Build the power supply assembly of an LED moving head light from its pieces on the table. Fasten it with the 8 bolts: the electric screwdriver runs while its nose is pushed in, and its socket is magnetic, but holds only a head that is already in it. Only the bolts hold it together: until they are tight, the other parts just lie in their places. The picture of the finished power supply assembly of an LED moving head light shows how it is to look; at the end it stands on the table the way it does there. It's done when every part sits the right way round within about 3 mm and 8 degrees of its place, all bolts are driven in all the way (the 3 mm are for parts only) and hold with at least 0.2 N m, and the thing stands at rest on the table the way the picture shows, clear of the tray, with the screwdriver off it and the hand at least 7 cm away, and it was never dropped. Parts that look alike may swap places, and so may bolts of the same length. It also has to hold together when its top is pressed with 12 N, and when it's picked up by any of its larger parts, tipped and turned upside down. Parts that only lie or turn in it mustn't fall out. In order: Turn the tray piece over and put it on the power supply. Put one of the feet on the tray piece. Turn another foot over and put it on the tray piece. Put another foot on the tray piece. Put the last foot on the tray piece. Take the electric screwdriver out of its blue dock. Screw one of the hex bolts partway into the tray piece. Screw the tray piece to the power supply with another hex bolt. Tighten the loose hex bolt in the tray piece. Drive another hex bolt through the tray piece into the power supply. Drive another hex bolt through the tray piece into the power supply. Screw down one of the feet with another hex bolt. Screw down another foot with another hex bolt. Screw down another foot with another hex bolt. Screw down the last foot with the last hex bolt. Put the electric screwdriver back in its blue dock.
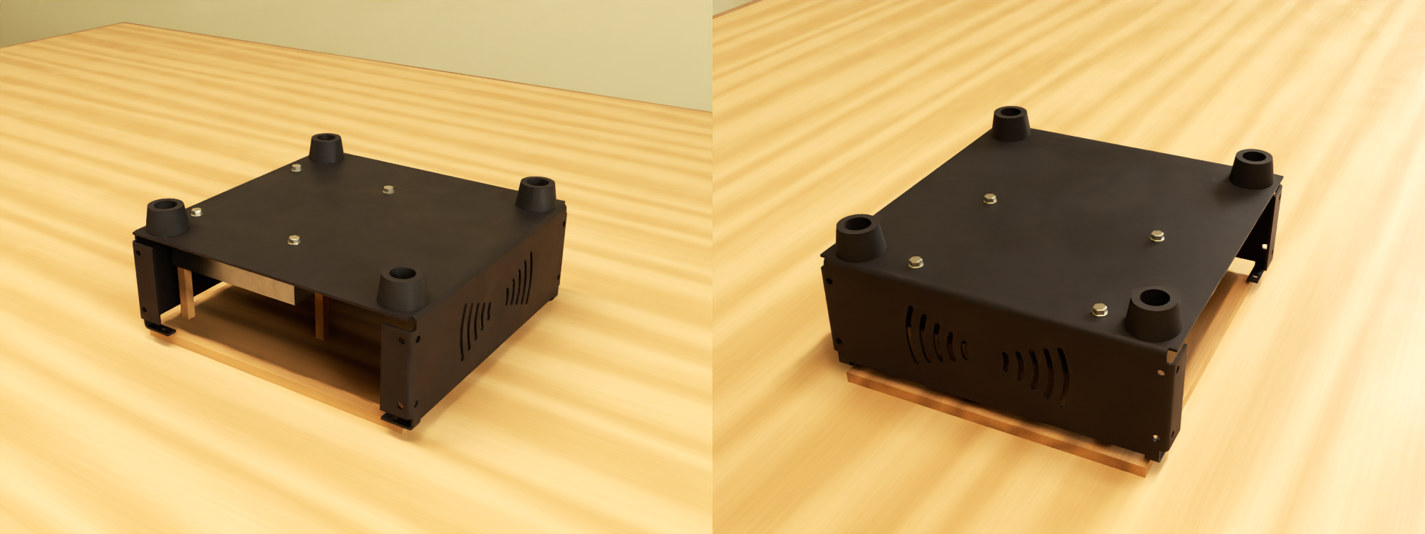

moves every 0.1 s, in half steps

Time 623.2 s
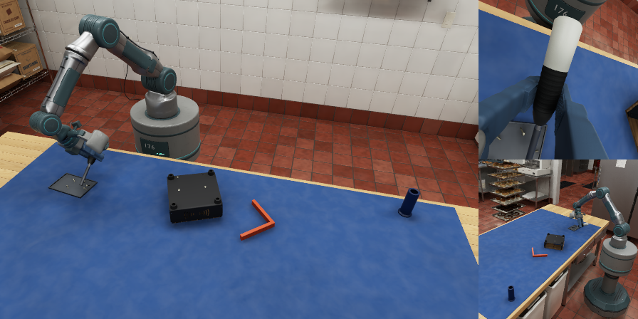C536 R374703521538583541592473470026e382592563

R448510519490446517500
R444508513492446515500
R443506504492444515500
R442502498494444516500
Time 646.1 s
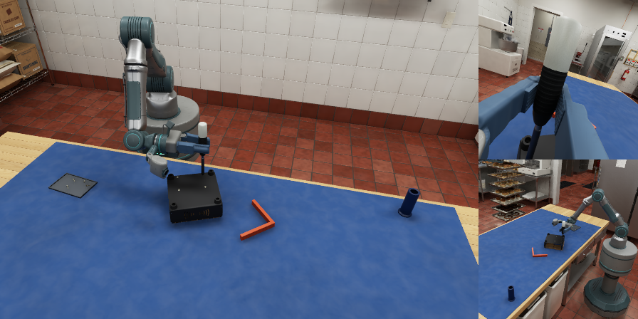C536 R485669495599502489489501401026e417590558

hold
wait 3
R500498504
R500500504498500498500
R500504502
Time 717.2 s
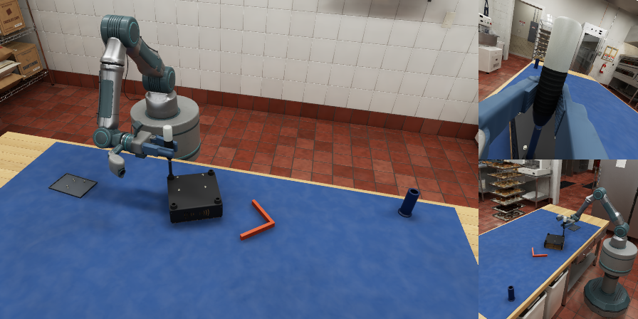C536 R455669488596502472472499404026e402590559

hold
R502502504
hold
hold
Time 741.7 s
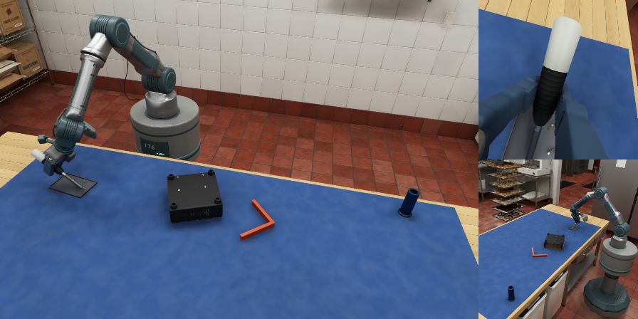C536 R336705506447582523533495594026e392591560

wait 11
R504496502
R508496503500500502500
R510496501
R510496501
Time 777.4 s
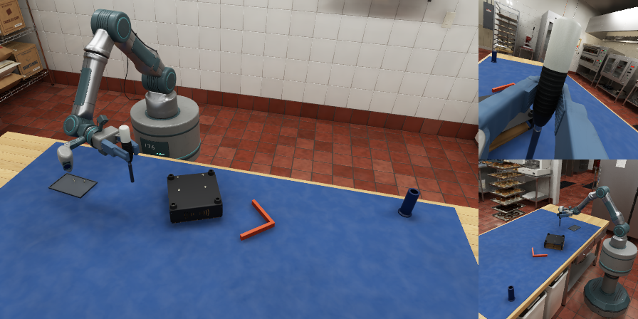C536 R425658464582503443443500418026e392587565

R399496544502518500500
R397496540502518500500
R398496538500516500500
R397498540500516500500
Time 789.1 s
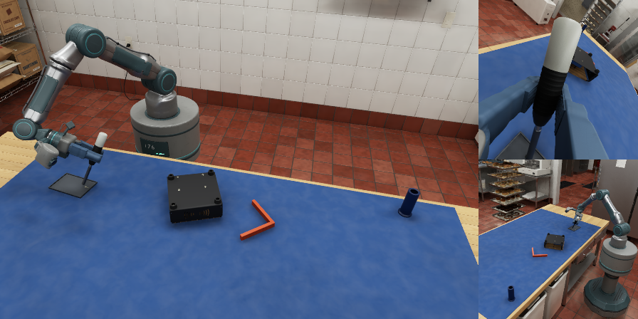C536 R385689502589545501517468407026e369600562

R505524555481452530500
R497524554481450528500
R489524551481448526500
R481524548482448522500
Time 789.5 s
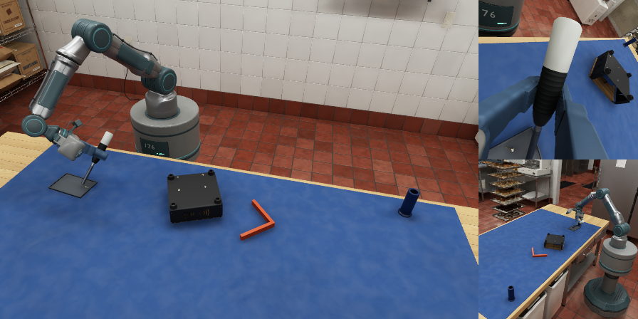C536 R384695513573564523556463425026e375596563

R473522546482448522500
R464522543484446520500
R458520538486444521500
R455518532486444519500
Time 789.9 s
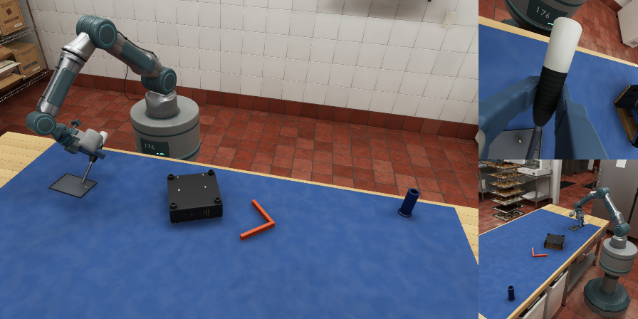C536 R377701522550577539585466459026e379593563

R451516527488444517500
R446512521488444515500
R444510515490442515500
R443506508492442515500
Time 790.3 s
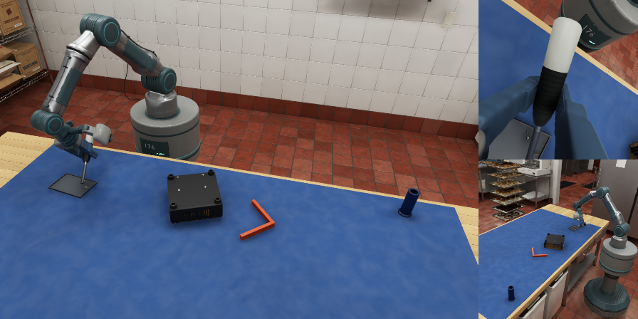C536 R365704526522585547597474500026e383591564

R442504500495442514500
R440500492495442514500
R441496486497442514500
R444492478499442514500
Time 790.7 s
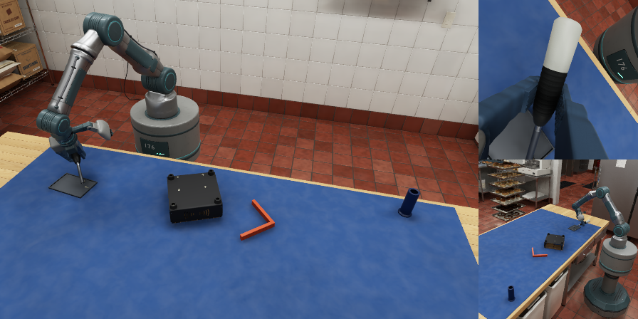C536 R354705525497588548591482537026e386590563

R445490468501440512500
R450488461501440512500
R454486457503442514500
R462484458505444515500
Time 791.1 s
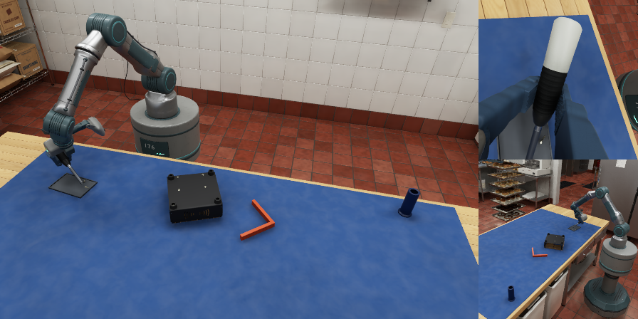C536 R342703518470586542568488573026e389591562

R468486459505450513500
R479494468503464508500
R490504481503478506500
R497506494502490504500
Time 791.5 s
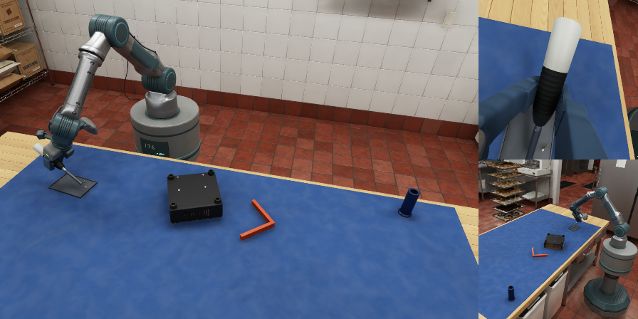C536 R336702510451581532541489591026e391591560

R500500498
R502496502498500500500
R502496502
hold
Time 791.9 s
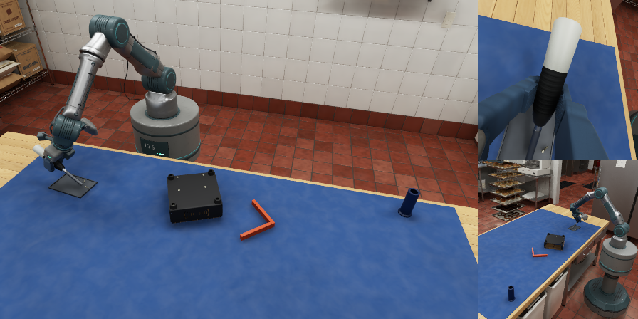C536 R336702509450581531540490591026e392591560

hold
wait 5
R504498500
R506500501
R508502499
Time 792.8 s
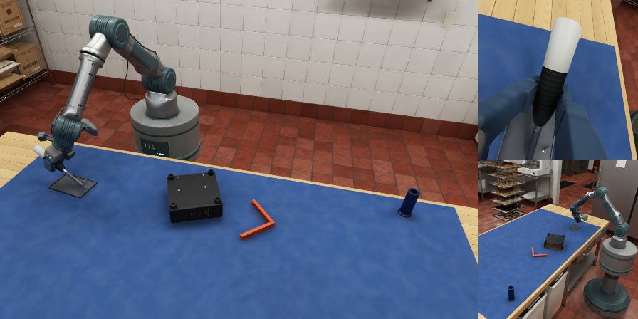C536 R337703509450581531540490591026e392592560

R510502499
R508500501
R504498502
R502498502
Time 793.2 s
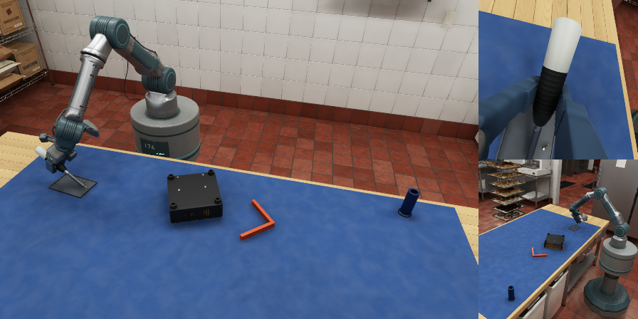C536 R338704509450581531540490591026e392592559

R502500502
R500500502
R500500502
hold
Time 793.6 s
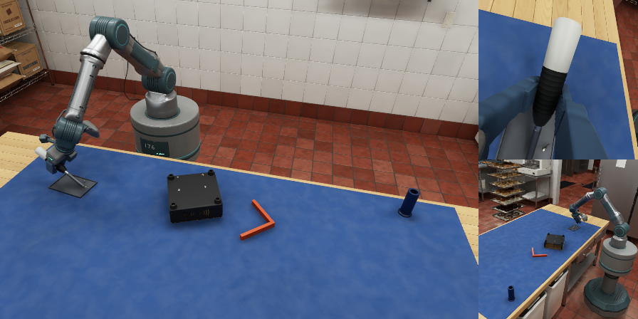C536 R338705509450581531540490591026e392592559

R502496502
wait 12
R502496500
R506496499
R508496497
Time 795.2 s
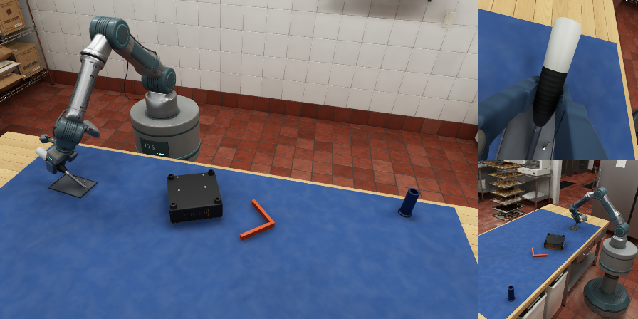C536 R338705509450581531540490591026e392592559

R508498499
R506498501
R506498501
R508498499
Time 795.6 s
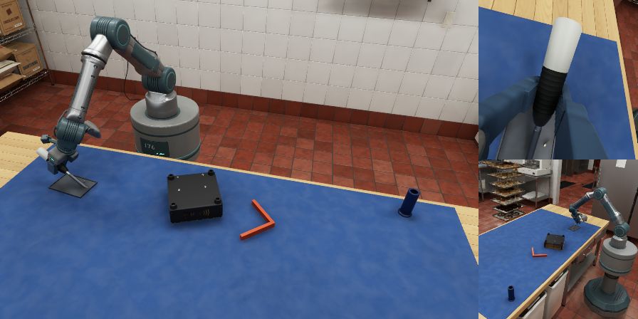C536 R339705508450581531540490591026e393592559

R508500499
R510500497
hold
hold
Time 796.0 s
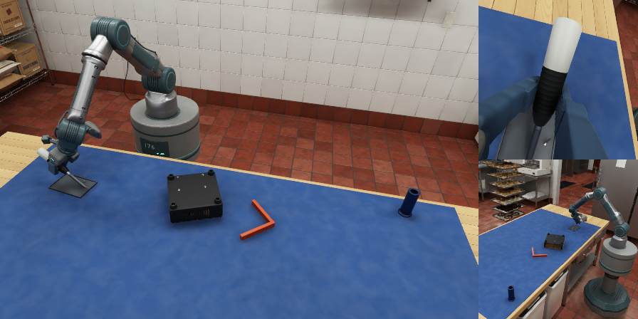C536 R340705508450581531540490591026e393593558

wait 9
R504498500
R504496500
R504496502
hold
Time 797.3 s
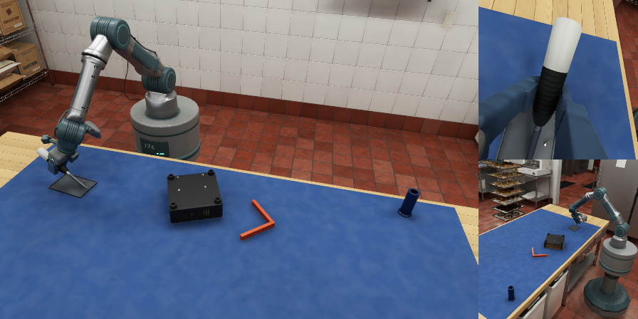C536 R340705508450581531540490591026e393592559

R506498501500498500500
R508498499
hold
R508498501
hold
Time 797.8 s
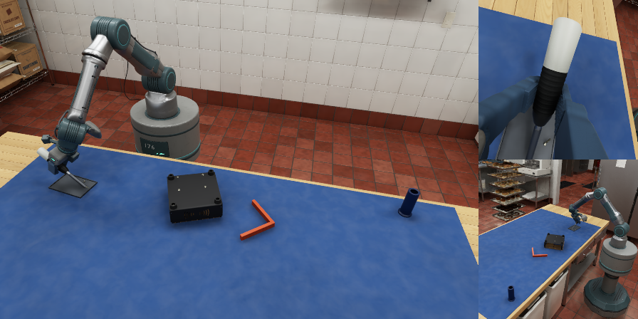C536 R340705508450581531540490591026e393592559

hold
hold
hold
hold
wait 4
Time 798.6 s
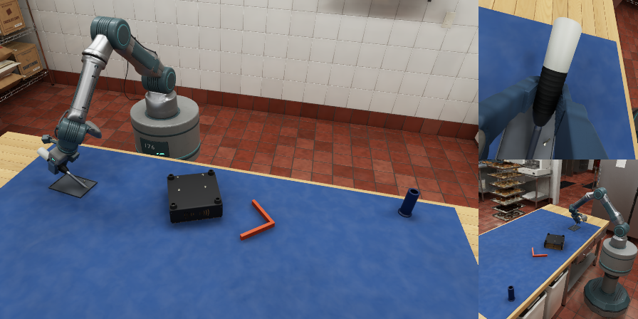C536 R340705508450581531540490591026e393592559

R504498500
R502498502
hold
R504498504
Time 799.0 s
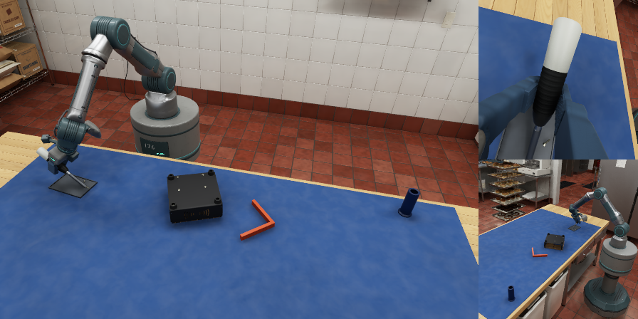C536 R340705508450581531539490591026e393592559

hold
R506498501
R504498500
hold
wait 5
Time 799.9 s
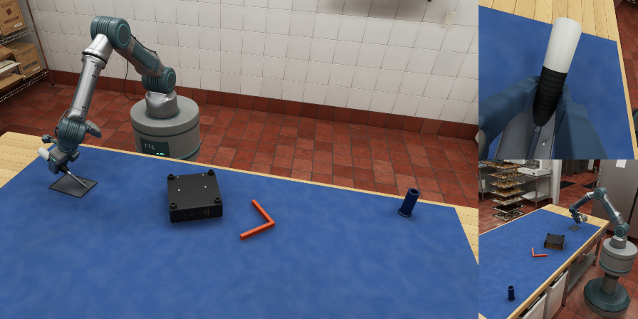C536 R340705509450581531539490591026e393592559

hold
hold
hold
R504498500
hold
R506498501
hold
hold
R504498500
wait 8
R504498500500500500500
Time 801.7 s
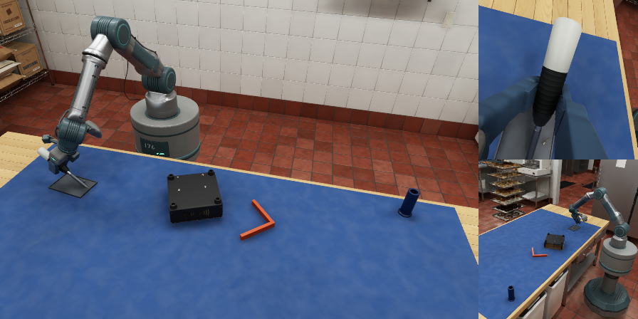C536 R340705509450581531539490591026e393592559

R502506500499500494500
R500514502495500485500
R498520504492500481500
R498522502492500481500
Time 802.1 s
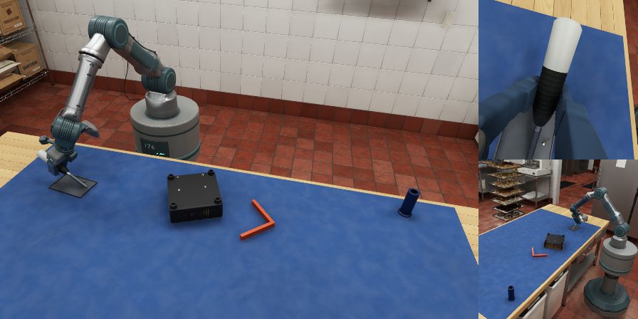C536 R339708509458586528538489592026e390592560

R498522502492500481500
R498520500494500481500
R500520500494500481500
R502518500494500483500
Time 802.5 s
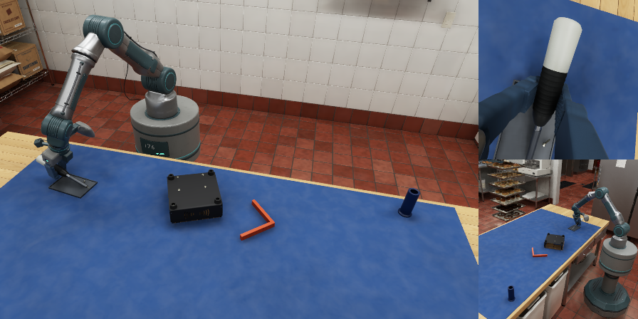C536 R338712509470592524536488592026e385592561

hold
R504500500
R498496502
R489494505500500500500
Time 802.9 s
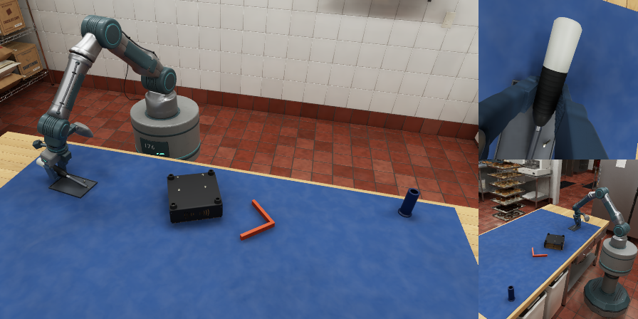C536 R338714509475594522536488593026e384593562

R481492508
R479492510
R487494507
hold
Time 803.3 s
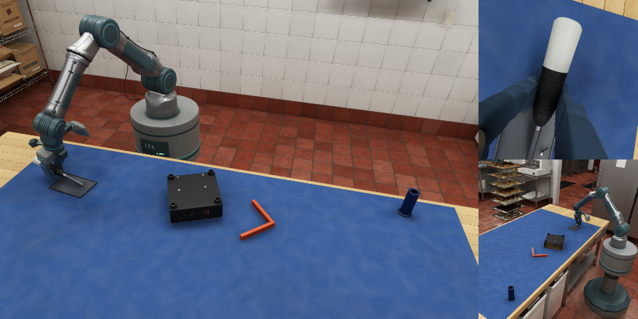C536 R334714511476594522536487592026e382593563

hold
hold
hold
hold
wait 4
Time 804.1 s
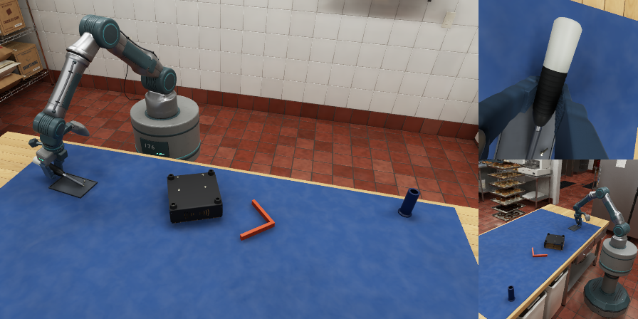C536 R334714511475594522536487592026e382593563

hold
hold
hold
hold
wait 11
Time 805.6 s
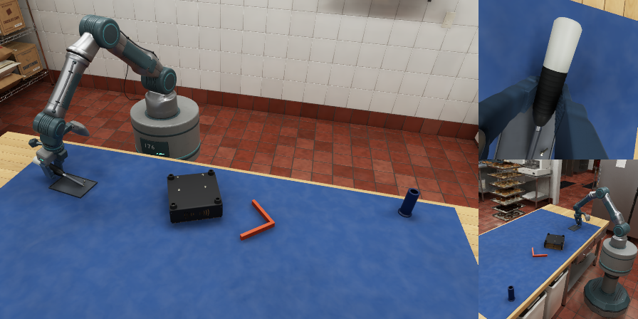C536 R334714511475594522536487592026e382593563

R500480500
R498458500
R498430502
R500410504
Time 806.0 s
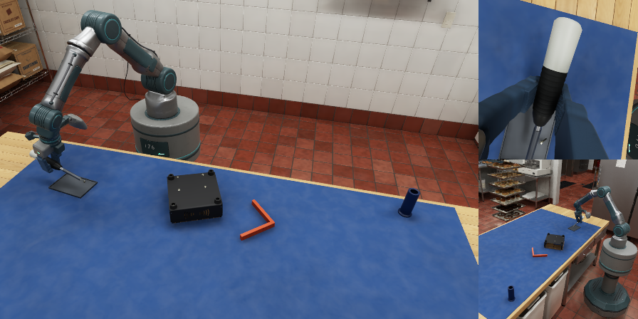C536 R333706511475594522536487592026e383589566

R507402509498504498500
R519404512498508496500
R544432521497520490500
R577468532494534479500
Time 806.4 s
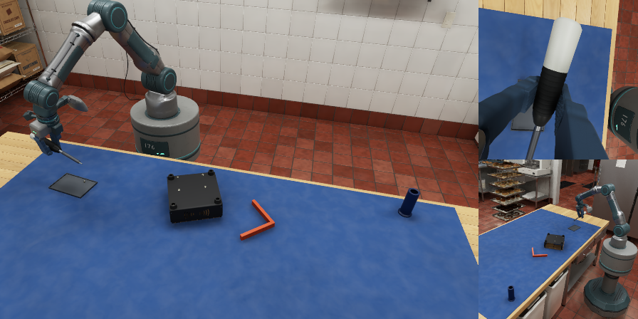C536 R340687514483596522545488588026e387582574

R598500540495542473500
R608516543497544474500
R614520542501544474500
R617514538503542472500
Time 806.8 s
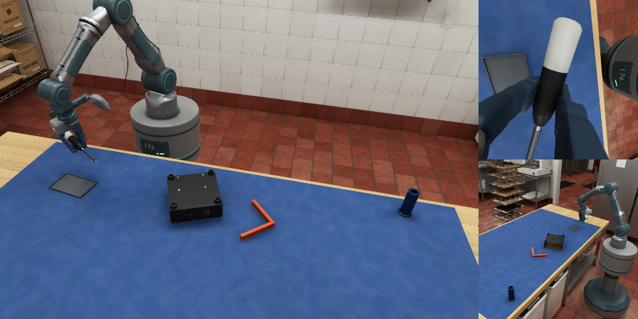C536 R359690522505598521565481573026e391577580

R615508534505542472500
R614504529507542475500
R614500526509542475500
R616494522511542475500
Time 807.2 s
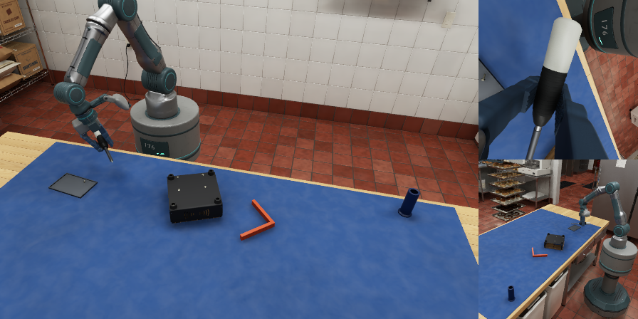C536 R387692528532593520581463546026e395574584

R617488518515542475500
R615482514517540474500
R614478509517540474500
R612476507519540476500
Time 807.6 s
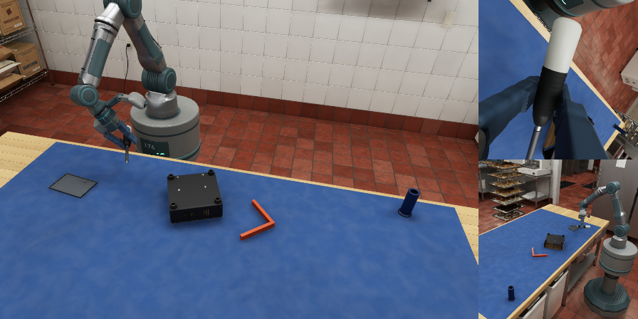C536 R411689530553583517582444516026e399573586

R612472505523540474500
R614466503525538474500
R611462497527538475500
R609458491529538473500
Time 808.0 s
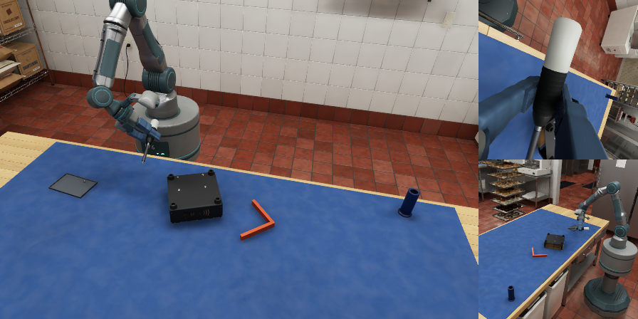C536 R435682529571569514570431482026e403571587

R604456484533538473500
R601454480535538473500
R599452476535538471500
R593450471537538472500
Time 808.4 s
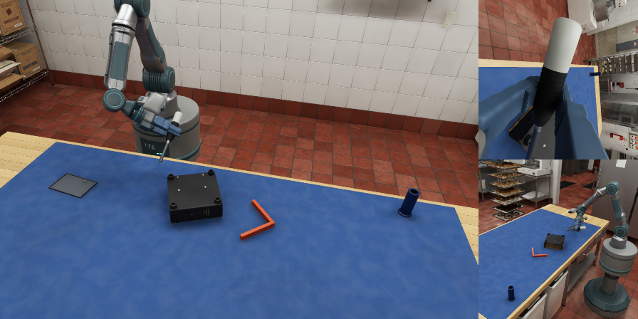C536 R456672524586551507546428448026e408572585

R588450467539536472500
R580452464541534472500
R576456461541532470500
R573458457543532470500
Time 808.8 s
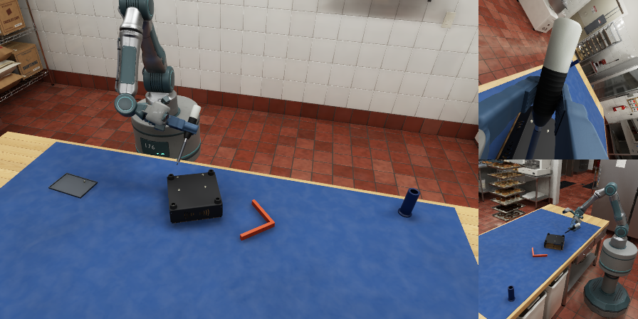C536 R473663516595531497517442420026e412573582

R567462452543530470500
R559464452543528470500
R551470449545528470500
R545478448545526470500
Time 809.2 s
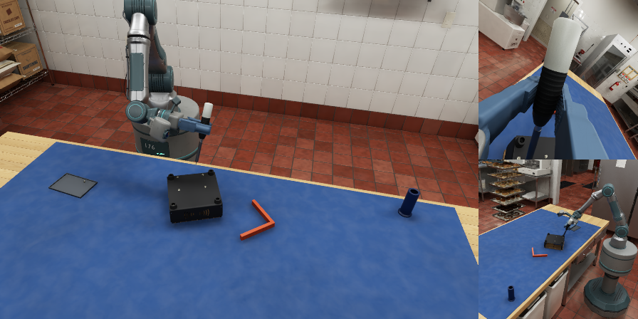C536 R486656505598513484489471405026e417576577

R539492452541524472500
R532504457539522474500
R523518470530516479500
R512532483517510488500
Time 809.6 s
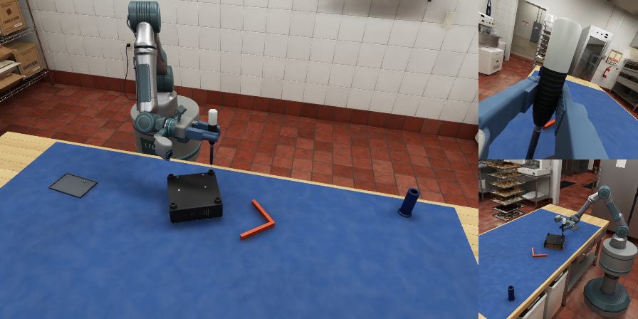C536 R492657497597502474474496404026e421581570

R505528492
R500512500502502498500
hold
hold
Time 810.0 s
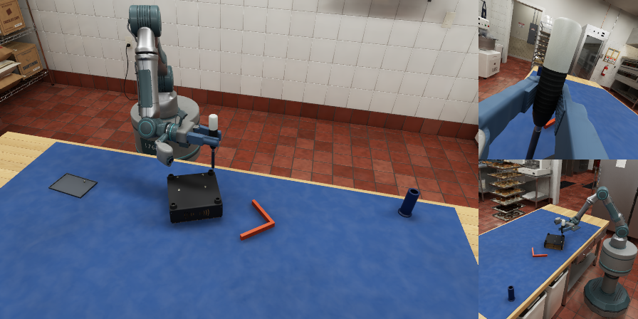C536 R493661496596500472472499404026e422583567

hold
hold
hold
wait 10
R496498504
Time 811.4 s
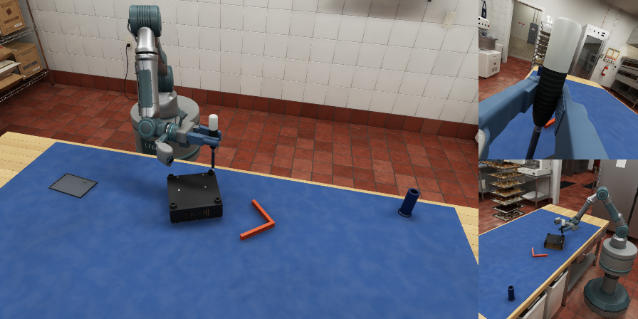C536 R493662496596500472472499404026e422583567

R491500505
R489502507
R491502505
R493504505
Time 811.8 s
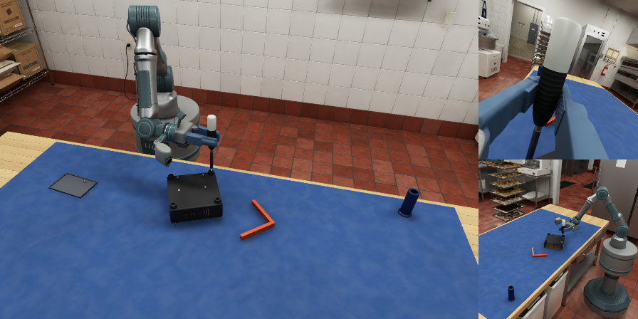C536 R491663496596500472472499404026e422583566

R495506506
R499506506502500500500
R502504504
R500502504
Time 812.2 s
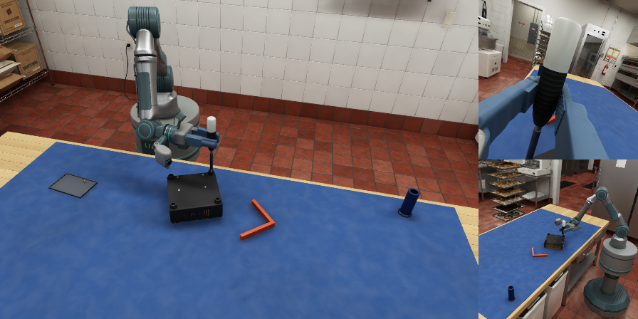C536 R491664497596501472472500404026e422584566

R498500502
R498500502
hold
R500498504
